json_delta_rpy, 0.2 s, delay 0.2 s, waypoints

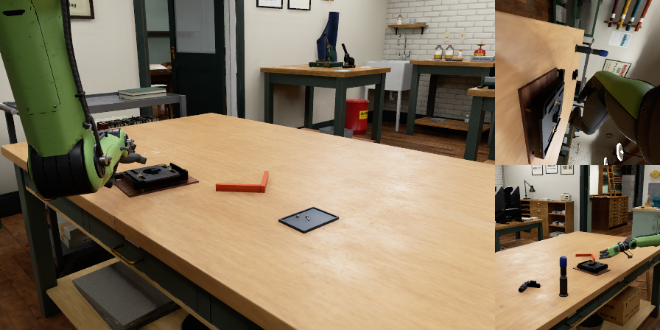R 565 -235 84, 69 -58 -44, 68 73 10, 3, tips 18 34 106, 18 60 108, 6 43 74, -10 41 66. Base. Camera -537 -395 389, 95 -11 -29, -12 -99 -1

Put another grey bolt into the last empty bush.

{"arm": {"position": {"x": -14.8, "y": -38.5, "z": 0.0}, "rotation": {"roll": 0.2, "pitch": 0.7, "yaw": -0.5}, "thumb": {"thumb_x": 0.0, "thumb_y": -0.1, "thumb_z": 0.0}, "index": {"index_x": 0.0, "index_y": -0.4, "index_z": -0.1}, "middle": {"middle_x": -0.2, "middle_y": 0.2, "middle_z": 0.8}, "ring": {"ring_x": 0.0, "ring_y": 0.0, "ring_z": 0.1}}, "base": {"forward": -4.8, "left": 0.2, "turn_left": -5.2}}
